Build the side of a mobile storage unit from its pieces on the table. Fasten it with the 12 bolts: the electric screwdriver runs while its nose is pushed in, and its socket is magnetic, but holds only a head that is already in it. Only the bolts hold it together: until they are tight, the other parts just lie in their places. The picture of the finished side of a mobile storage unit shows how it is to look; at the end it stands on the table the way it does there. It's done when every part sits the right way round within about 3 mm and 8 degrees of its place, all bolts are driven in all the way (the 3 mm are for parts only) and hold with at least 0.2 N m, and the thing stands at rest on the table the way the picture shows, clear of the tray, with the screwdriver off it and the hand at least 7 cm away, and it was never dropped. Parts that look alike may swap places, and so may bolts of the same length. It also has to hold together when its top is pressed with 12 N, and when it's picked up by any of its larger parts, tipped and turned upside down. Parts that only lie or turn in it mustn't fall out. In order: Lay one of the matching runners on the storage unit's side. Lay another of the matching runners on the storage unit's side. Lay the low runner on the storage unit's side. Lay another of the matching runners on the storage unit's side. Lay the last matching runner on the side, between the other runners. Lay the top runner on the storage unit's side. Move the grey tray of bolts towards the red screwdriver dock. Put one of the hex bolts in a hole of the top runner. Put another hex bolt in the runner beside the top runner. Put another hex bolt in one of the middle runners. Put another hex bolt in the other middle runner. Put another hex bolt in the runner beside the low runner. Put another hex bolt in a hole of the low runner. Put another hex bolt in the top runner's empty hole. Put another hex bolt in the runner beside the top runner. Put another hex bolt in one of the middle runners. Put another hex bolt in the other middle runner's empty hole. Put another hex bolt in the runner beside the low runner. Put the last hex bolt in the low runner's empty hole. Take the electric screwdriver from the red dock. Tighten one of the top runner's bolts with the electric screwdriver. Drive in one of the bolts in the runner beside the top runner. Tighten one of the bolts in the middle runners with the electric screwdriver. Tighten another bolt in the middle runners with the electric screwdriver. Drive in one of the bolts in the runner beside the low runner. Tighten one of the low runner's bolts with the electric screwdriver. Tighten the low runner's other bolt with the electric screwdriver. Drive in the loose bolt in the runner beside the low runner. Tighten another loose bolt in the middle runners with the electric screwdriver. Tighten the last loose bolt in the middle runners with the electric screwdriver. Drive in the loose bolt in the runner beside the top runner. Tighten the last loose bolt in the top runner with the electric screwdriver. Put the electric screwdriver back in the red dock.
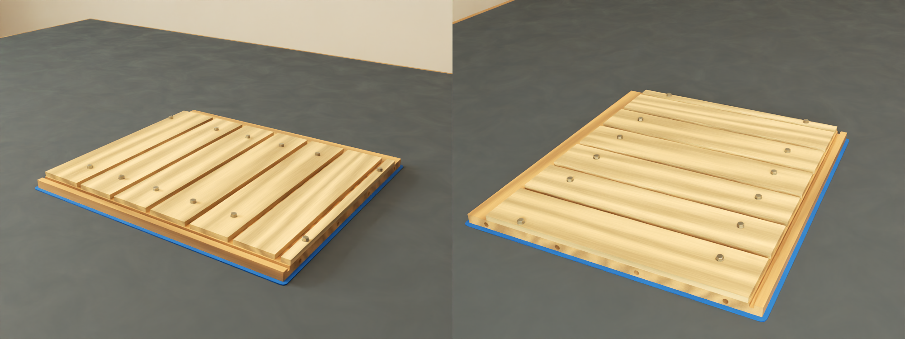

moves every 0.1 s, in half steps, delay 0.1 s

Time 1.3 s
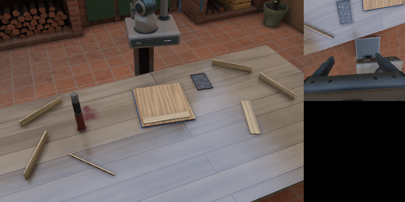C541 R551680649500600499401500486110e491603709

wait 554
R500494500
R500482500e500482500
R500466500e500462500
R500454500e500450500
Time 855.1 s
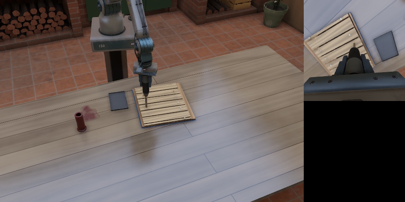C541 R490730545500600499402500519034e467607599

R499516502
hold
R500516503
R499518502
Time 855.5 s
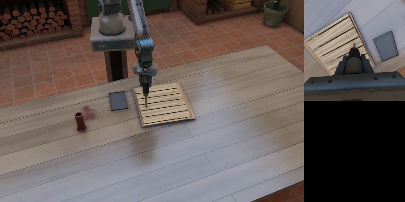C541 R490730545500600498402500519034e468607599

hold
R497518500
hold
R499518502
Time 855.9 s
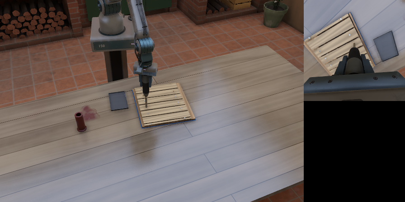C541 R490731545500600499402500519034e468607599

hold
hold
R497518500
hold
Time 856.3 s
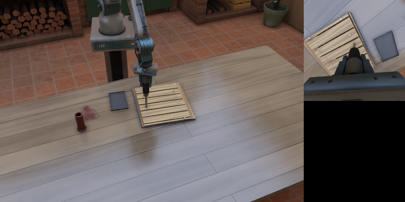C541 R490731545500600499402500519034e468607599

hold
hold
hold
hold
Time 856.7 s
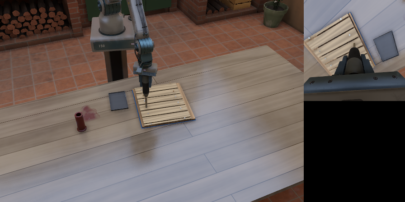C541 R490731545500600499402500519034e468607599

hold
hold
hold
hold
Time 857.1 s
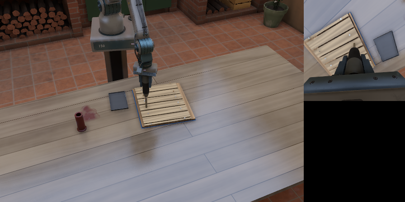C541 R490731545500600499402500519034e468607599

hold
hold
hold
hold
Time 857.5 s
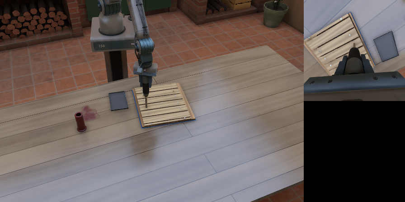C541 R490731545500600499402500518034e468608599

hold
hold
hold
hold
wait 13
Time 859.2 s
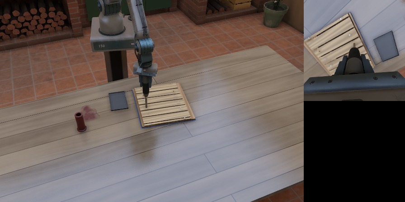C541 R490731545500600499402500519034e468608599

hold
hold
hold
hold
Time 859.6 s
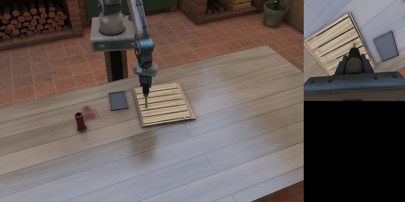C541 R490731545500600499402500519034e468608599

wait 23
R500514500
R500510500
R500502500
R499490502
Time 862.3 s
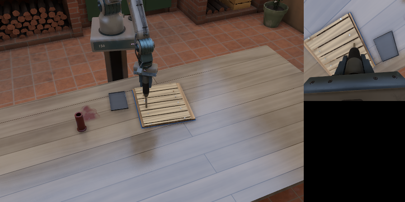C541 R490731544500600499402500519034e468607599

R498480506
R497474515
R493472527
R489484544
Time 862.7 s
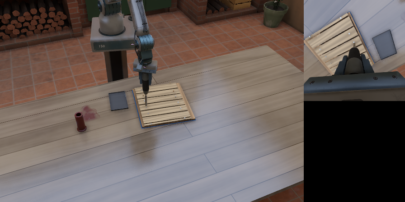C541 R489726548500600499402500519034e467603603

R487496550
R491502545
R494502530
R498502513
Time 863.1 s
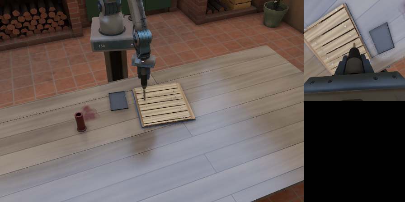C541 R487726557500600499402500519034e466600608

R499502502
R500502500
R501502498
R500504500
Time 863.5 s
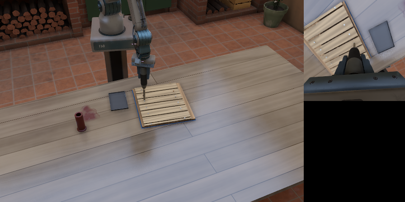C541 R487727557499600499402500519034e466600607

R500506500
R500508500
R500508500
R499510502
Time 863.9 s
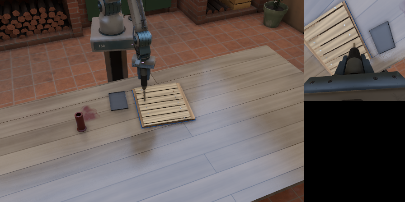C541 R487729557500600498402500519034e466601606

R500512500
R500512500
R499512502
R500512500
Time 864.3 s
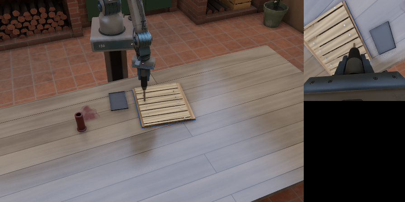C541 R487730557500600498402500519034e466601606

hold
hold
R499508502
hold
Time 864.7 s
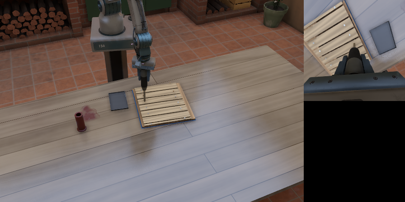C541 R487730556500600499402500519034e467602605

hold
hold
hold
hold
